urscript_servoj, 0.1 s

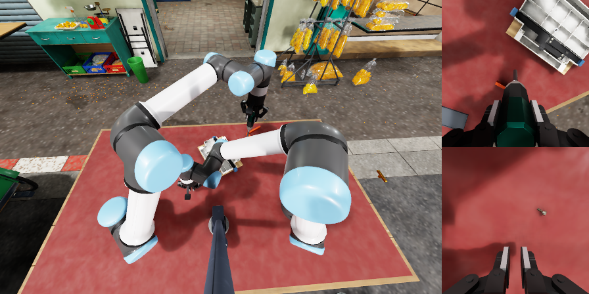R joints 62 23 110 135 87 64, 190 141 45, -4 5 -100, 4 100 5, 12. L joints 47 33 52 83 90 17, 445 -196 318, -2 0 -100, 50 87 -1, 33. Camera -89 -5 852, 56 -4 -83, -6 -100 0
servoj([1.0867, 0.4074, 1.9260, 2.3595, 1.5246, 1.1236]) # right
rq_move(219) # right
servoj([0.8258, 0.5705, 0.9005, 1.4491, 1.5684, 0.3049]) # left
rq_move(156) # left

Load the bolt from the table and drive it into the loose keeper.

servoj([1.0923, 0.4222, 1.9046, 2.3370, 1.4633, 1.2704]) # right
rq_move(209) # right
servoj([0.8257, 0.5702, 0.8982, 1.4473, 1.5682, 0.3049]) # left
rq_move(255) # left
